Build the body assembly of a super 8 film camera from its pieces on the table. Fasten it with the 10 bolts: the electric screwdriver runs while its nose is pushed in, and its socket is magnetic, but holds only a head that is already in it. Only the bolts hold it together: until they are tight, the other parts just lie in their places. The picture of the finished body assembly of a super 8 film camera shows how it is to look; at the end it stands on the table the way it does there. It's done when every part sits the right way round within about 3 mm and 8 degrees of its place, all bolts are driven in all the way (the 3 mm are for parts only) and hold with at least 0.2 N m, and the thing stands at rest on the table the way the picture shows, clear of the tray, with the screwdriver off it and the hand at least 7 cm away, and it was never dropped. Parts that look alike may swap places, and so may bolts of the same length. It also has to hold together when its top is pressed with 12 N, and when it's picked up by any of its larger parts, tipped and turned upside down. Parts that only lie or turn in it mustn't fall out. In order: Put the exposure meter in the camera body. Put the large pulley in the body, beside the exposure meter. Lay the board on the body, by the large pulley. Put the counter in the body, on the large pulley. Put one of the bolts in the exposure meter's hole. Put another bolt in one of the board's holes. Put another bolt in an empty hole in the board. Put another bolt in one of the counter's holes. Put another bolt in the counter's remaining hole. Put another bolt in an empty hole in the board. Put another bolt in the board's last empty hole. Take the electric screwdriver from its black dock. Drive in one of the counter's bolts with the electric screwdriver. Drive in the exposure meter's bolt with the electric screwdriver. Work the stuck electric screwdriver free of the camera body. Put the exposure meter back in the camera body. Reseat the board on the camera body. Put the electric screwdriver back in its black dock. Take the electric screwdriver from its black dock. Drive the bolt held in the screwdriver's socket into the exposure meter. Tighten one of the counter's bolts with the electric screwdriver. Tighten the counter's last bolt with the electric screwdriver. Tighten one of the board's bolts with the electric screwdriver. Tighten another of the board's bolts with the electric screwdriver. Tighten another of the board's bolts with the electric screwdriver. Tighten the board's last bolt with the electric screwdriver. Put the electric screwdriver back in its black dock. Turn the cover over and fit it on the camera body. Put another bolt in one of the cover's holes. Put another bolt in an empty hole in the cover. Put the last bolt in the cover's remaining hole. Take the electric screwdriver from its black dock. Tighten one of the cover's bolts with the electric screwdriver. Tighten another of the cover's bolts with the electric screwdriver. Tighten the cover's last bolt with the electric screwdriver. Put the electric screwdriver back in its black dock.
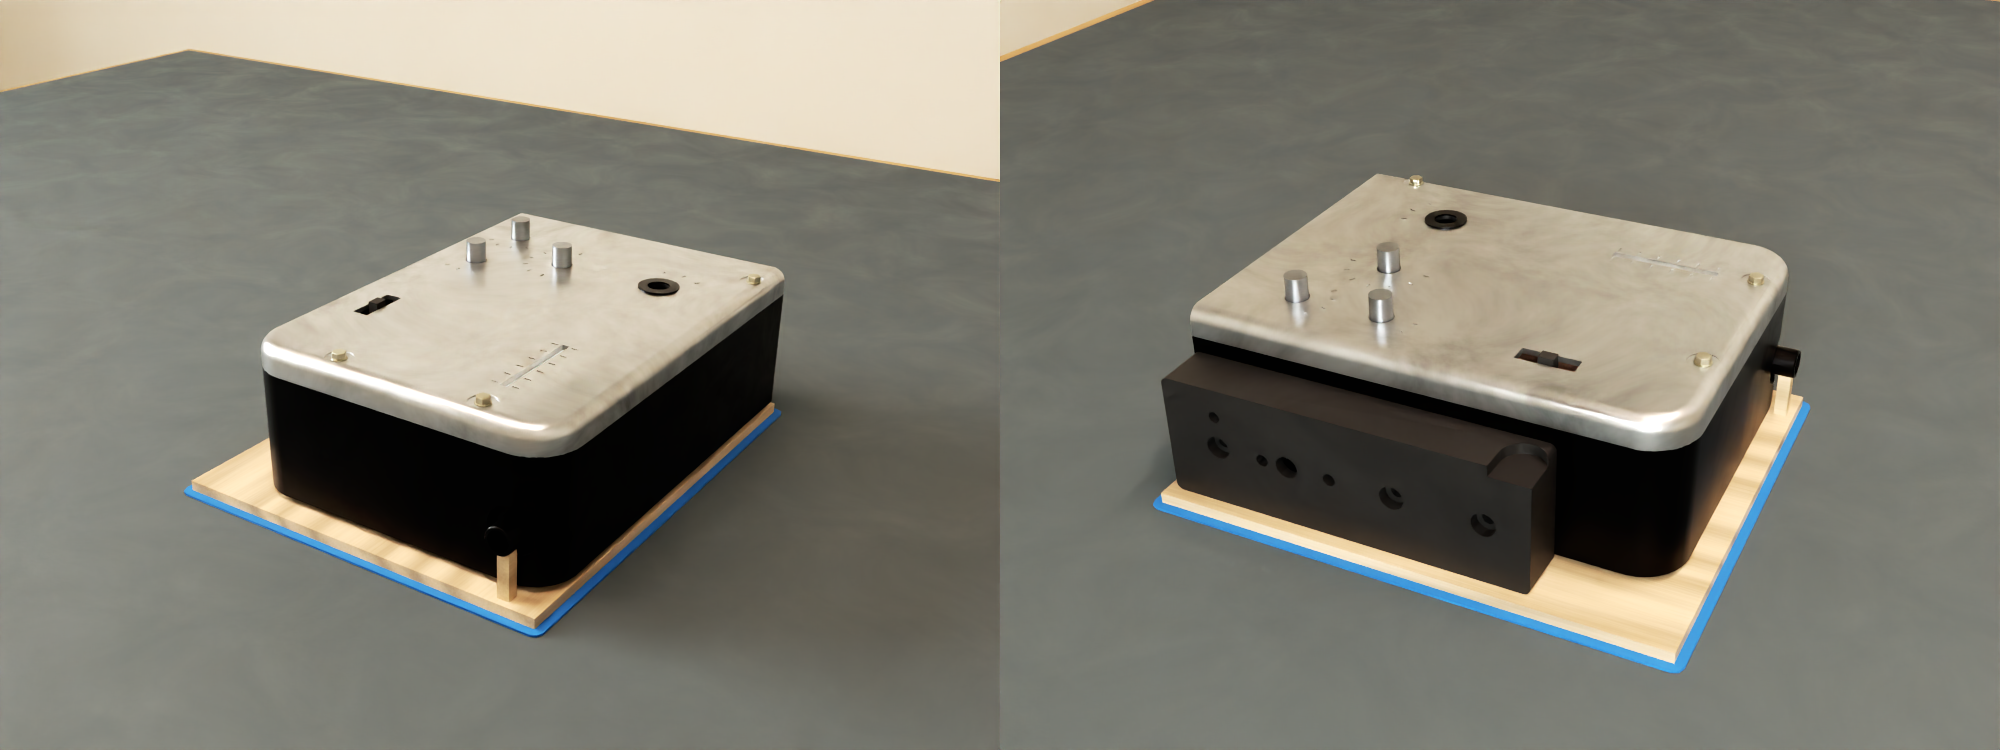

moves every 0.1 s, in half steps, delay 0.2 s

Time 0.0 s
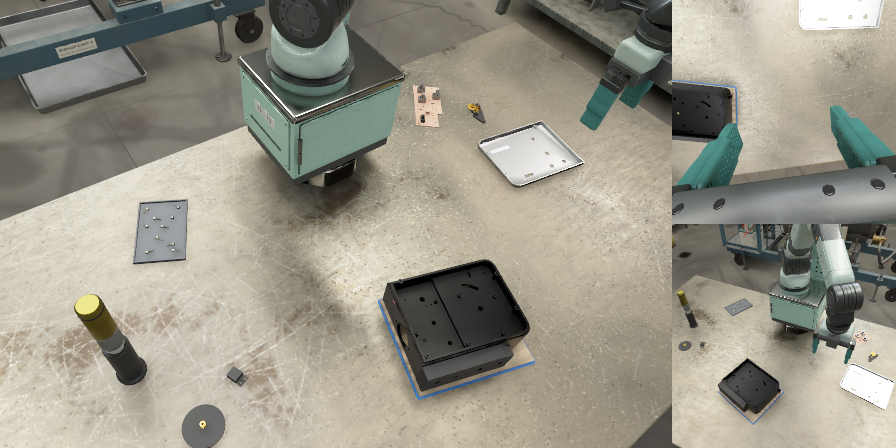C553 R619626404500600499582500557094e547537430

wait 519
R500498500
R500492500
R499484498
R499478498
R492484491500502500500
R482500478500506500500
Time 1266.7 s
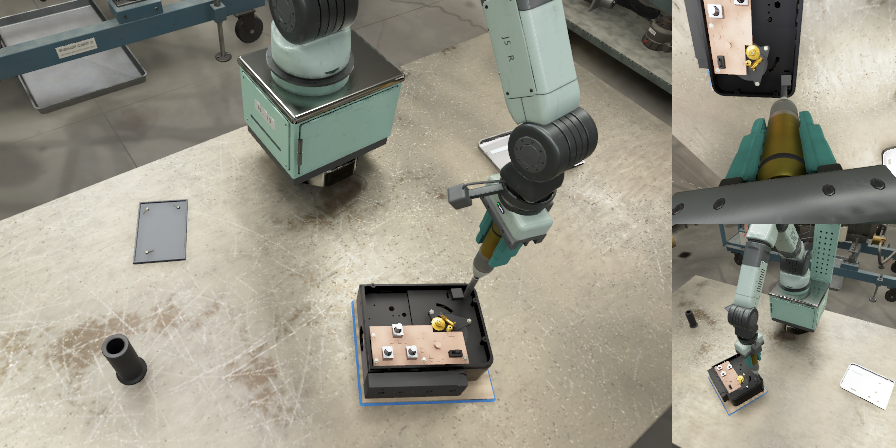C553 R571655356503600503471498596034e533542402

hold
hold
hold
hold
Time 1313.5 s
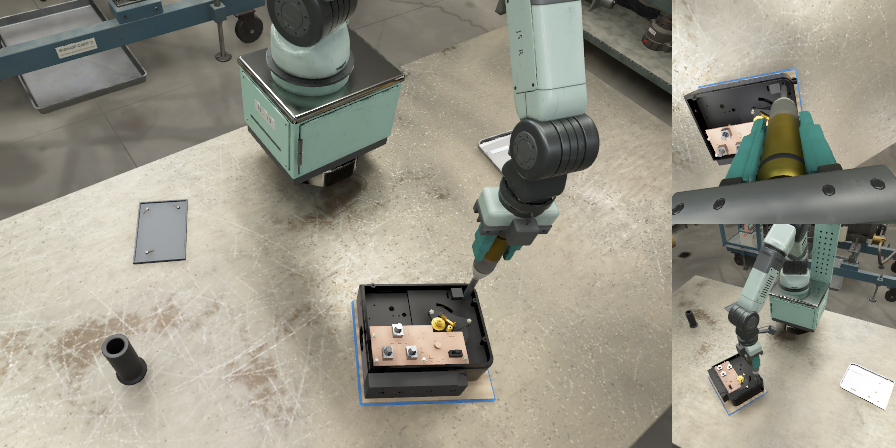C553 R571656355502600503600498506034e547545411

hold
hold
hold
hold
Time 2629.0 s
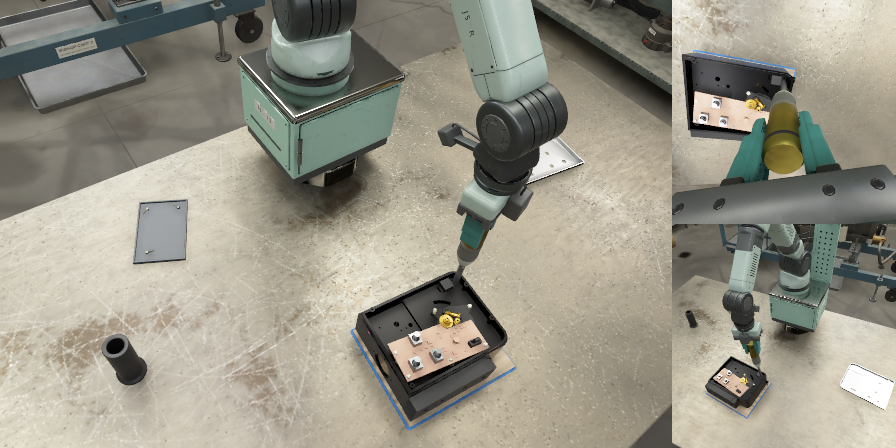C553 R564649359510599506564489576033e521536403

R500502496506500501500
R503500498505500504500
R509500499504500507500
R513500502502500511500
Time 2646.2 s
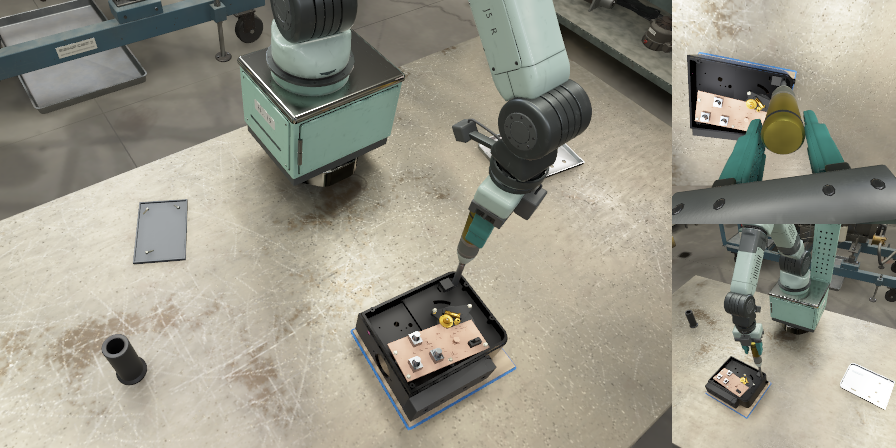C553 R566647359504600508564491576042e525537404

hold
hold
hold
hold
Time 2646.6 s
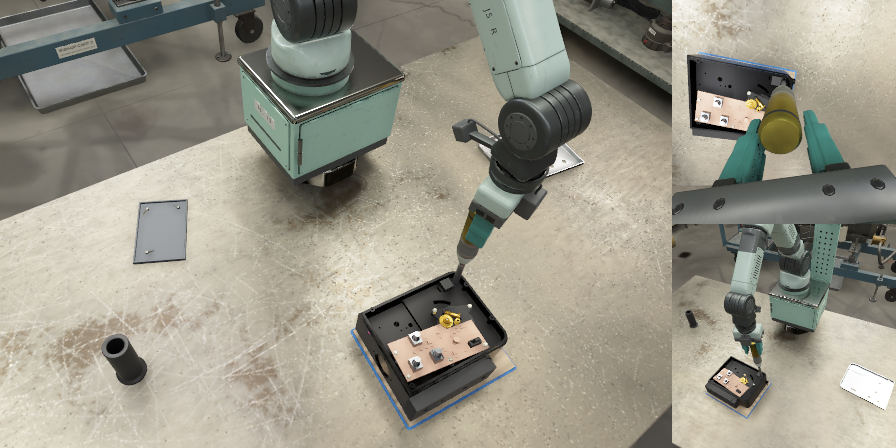C553 R566647359504600508564491576042e525537404

hold
hold
hold
hold
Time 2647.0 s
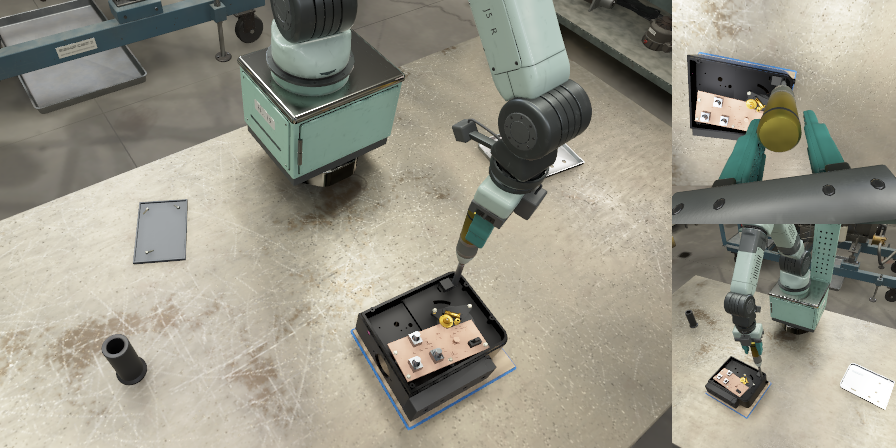C553 R566647359504600508564491576042e525537404

hold
hold
hold
hold
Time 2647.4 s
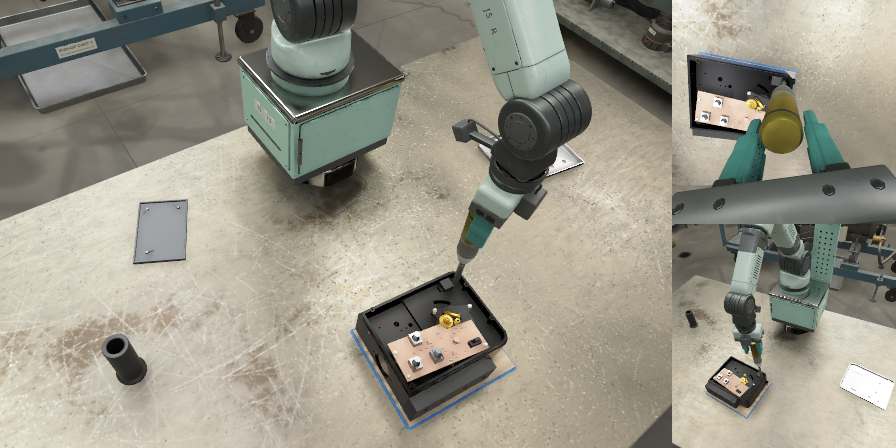C553 R566647359504600508564491576042e525537404

hold
hold
hold
hold
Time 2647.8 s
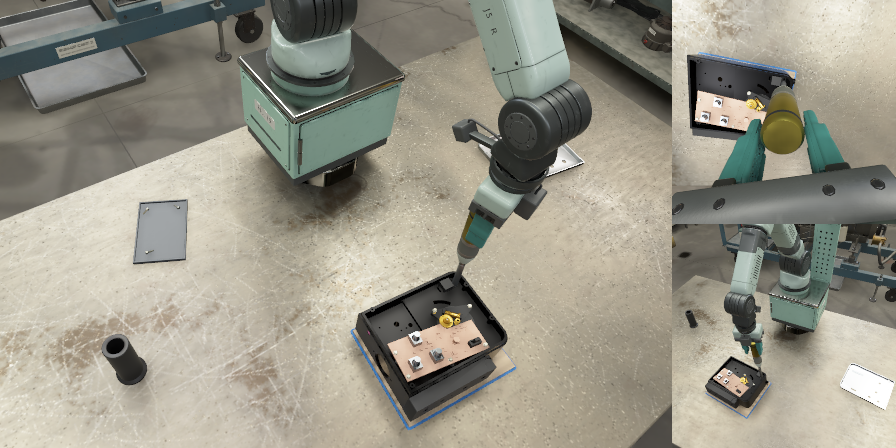C553 R566647359504600508564491576042e525537404

hold
hold
hold
hold
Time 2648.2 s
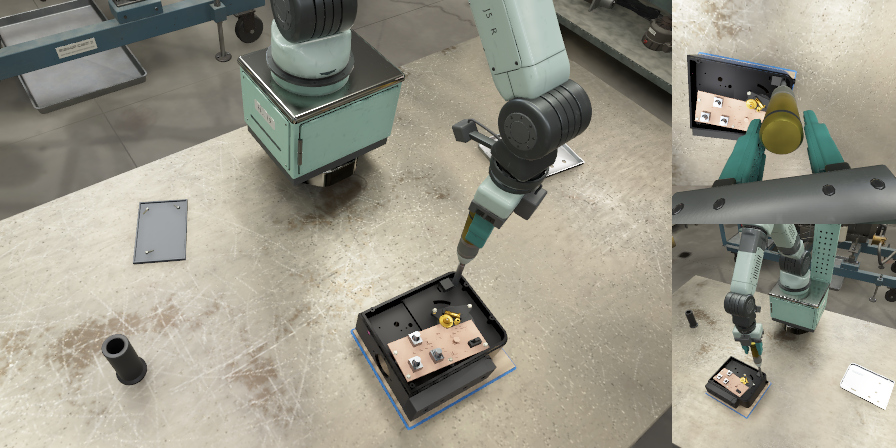C553 R566647359504600508564491576042e525537404

hold
hold
hold
hold
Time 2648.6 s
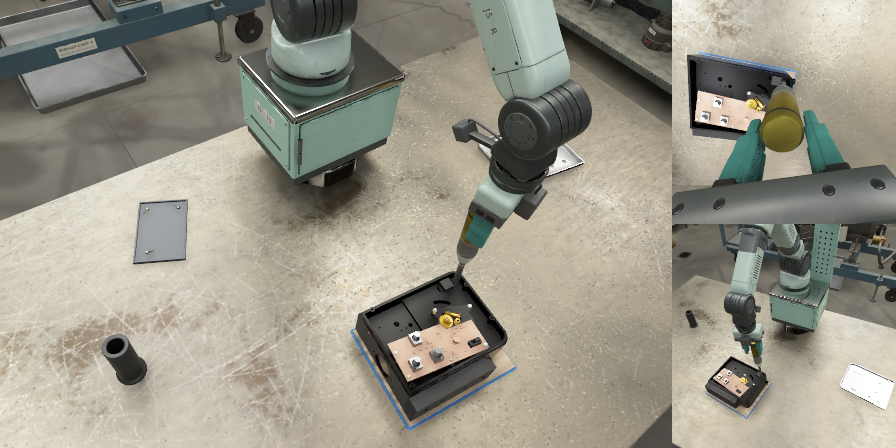C553 R566647359504600508564491576042e525537404

hold
hold
hold
hold
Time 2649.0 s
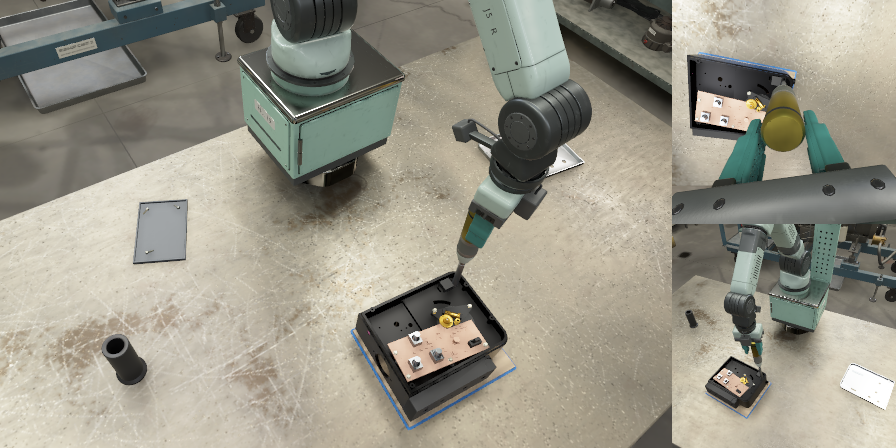C553 R566647359504600508564491576042e525537404

R498504501
R498508501
R499508503499500498500
R499508503
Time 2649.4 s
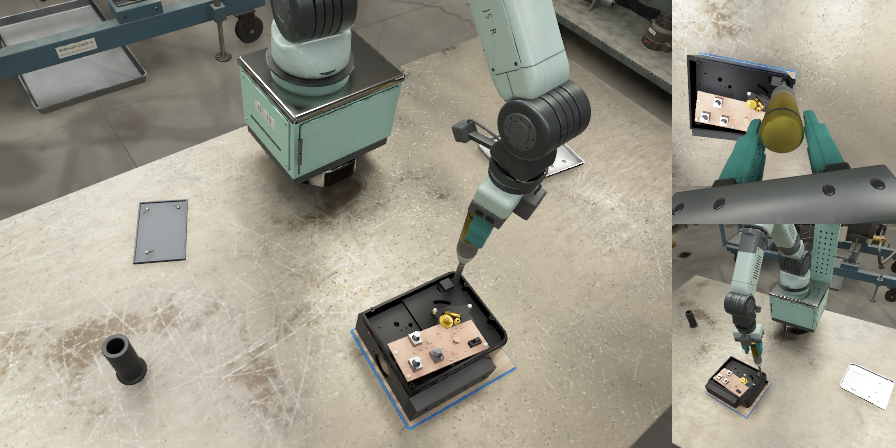C553 R566648359504600508564491576042e525537404

R499508503499500498500
R498508504499500498500
R497508502
R498508501497502499500
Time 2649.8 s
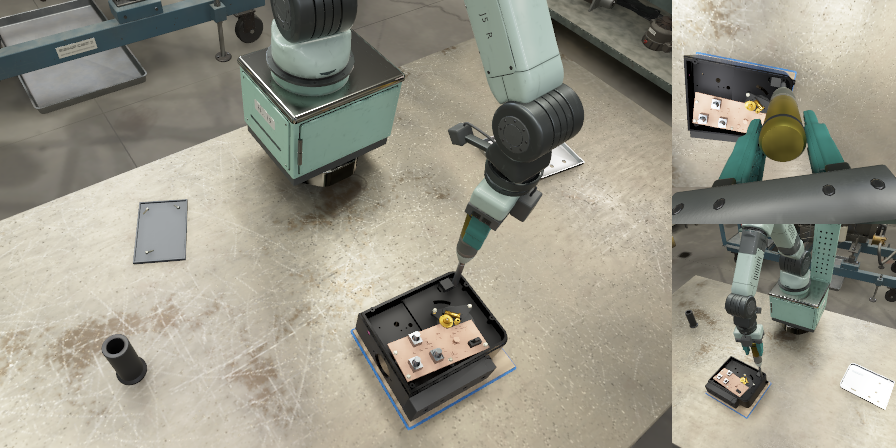C553 R566650360505600507564491576042e525537404

R499508503
R499508503499500498500
R498508501499500498500
R498508504499500498500
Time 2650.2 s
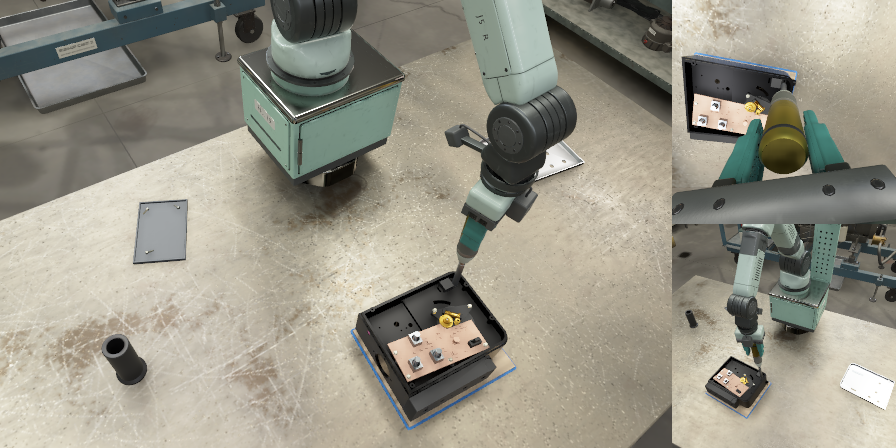C553 R566651360506600505564492576042e525537404

R499508503499500498500
R499508503499500498500
R498508504499500498500
R498508504
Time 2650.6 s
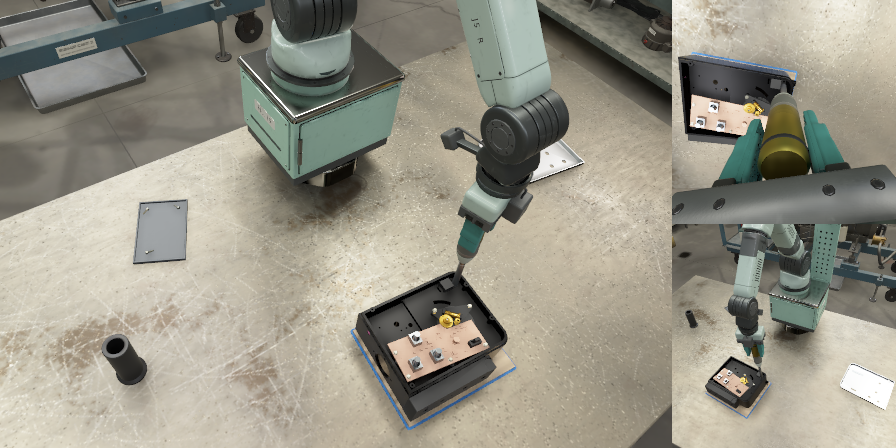C553 R565653361507600505564492576042e524538403

R498508501497500499500
R498508501
hold
R499502503
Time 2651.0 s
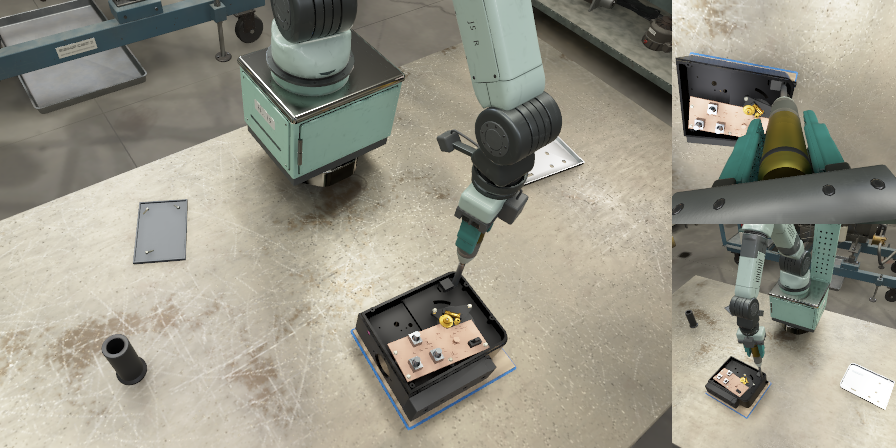C553 R565655361508600503564492576042e524538403

hold
R500500500
hold
hold
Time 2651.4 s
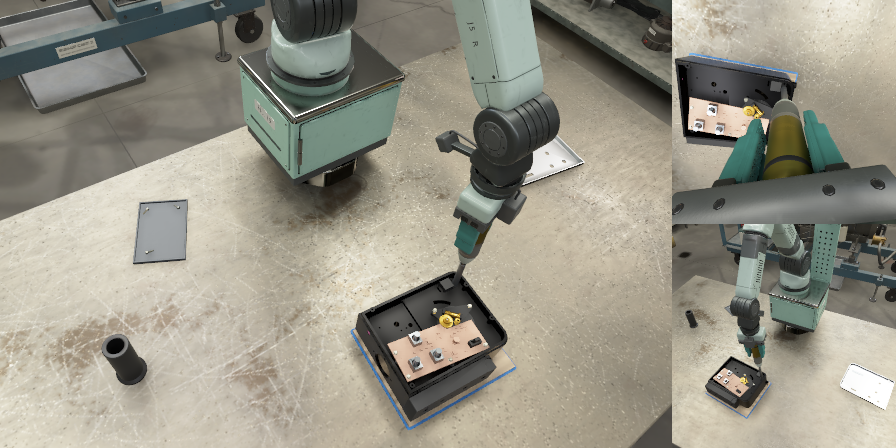C553 R565655362508600503564492576042e525538403

hold
hold
hold
hold
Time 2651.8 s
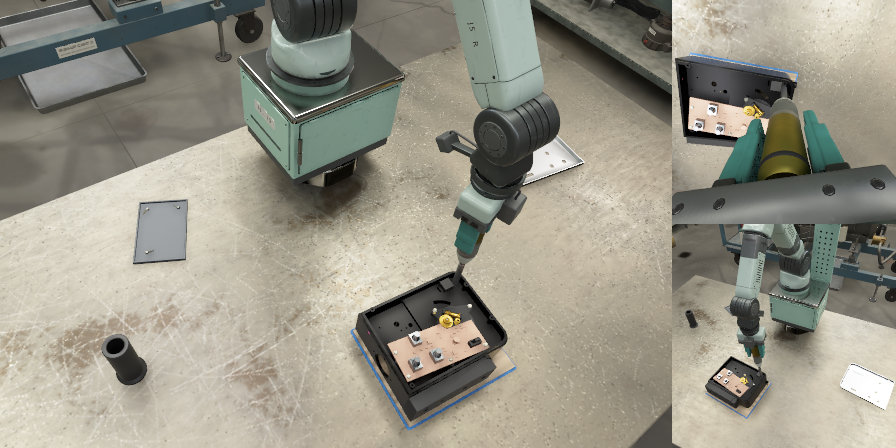C553 R565655362508600503564492576042e525538403

hold
hold
hold
hold
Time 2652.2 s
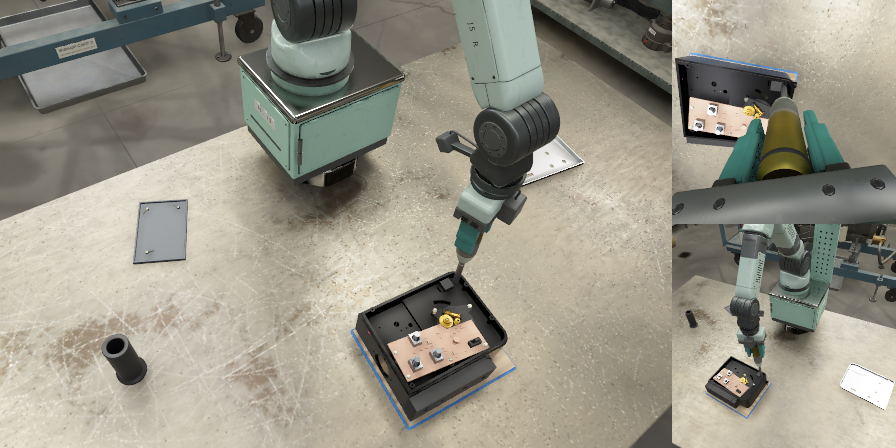C553 R565655362508600503564492576042e525538403

hold
hold
hold
hold
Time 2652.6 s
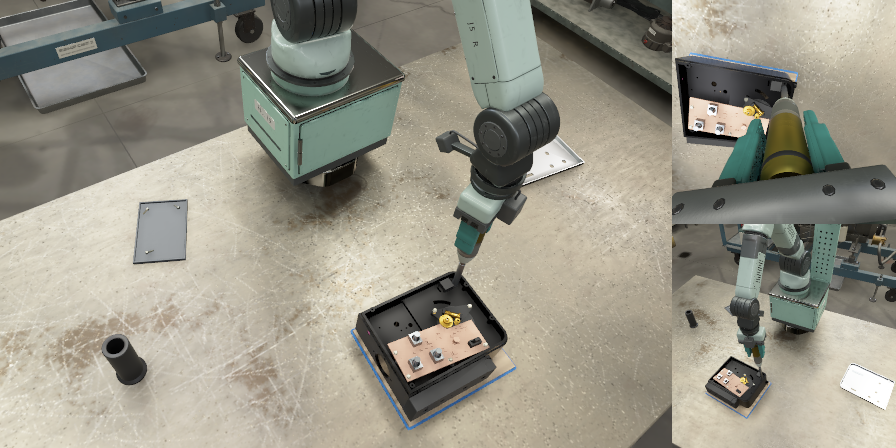C553 R565655362508600503564492576042e525538403

hold
hold
hold
hold
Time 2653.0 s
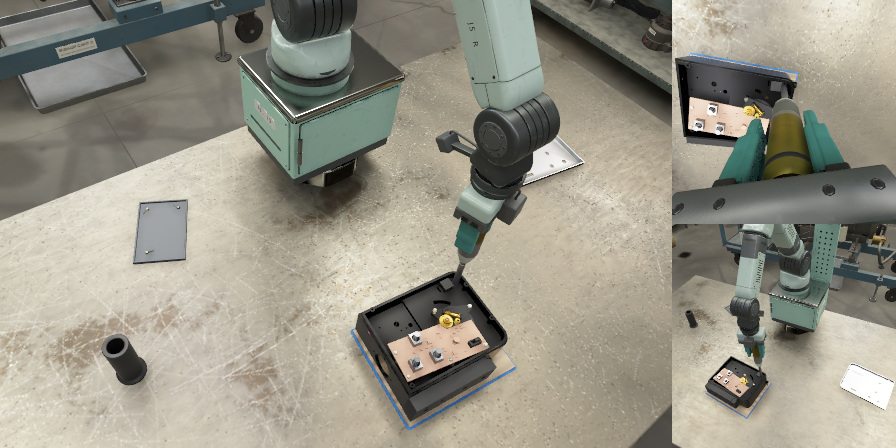C553 R565655362508600503564492576042e525538403

hold
hold
hold
hold
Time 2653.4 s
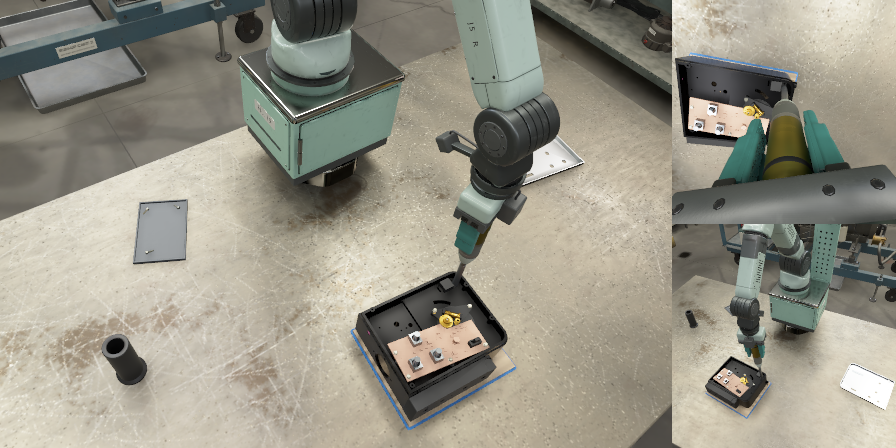C553 R565655362508600503564492576042e525538403

hold
hold
R500500500500500500460
R500500500499500498460
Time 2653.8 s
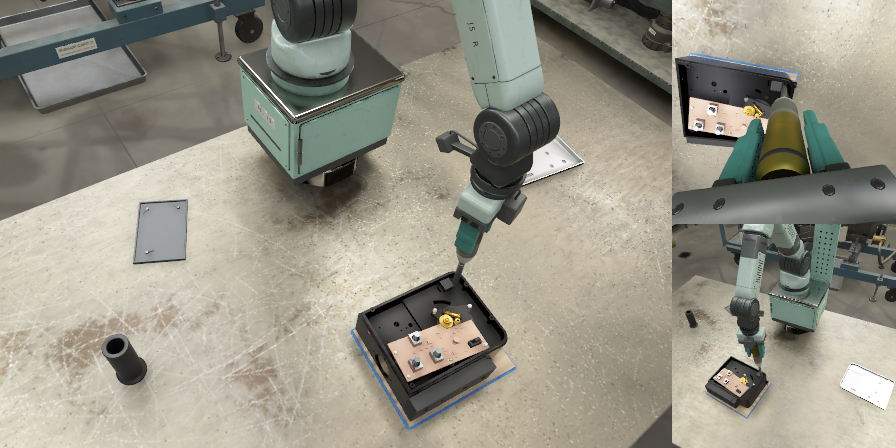C553 R565655362508600503564492576042e525538403

R502500499499500498460
hold
R503500501500498500500
hold
